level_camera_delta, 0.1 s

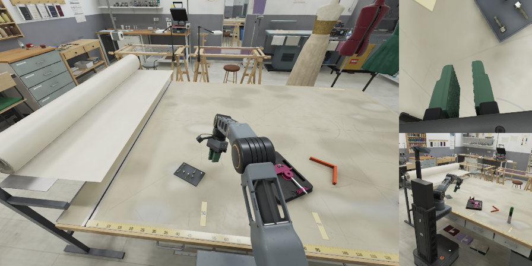R 71 611 527, -20 86 -46, -54 30 79, 18. Base. Camera 1502, 0 64 77, 100 0 0

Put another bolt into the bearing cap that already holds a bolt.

R463505495499487514500 B500500500
